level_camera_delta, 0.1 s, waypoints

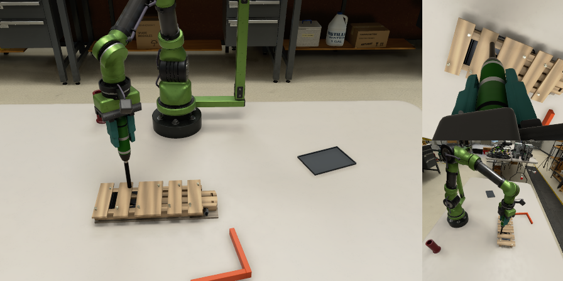R -213 527 796, 0 100 0, 81 0 59, 31. Camera 723, 0 56 83, 100 0 0

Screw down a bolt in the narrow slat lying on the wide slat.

R501506501500500500469
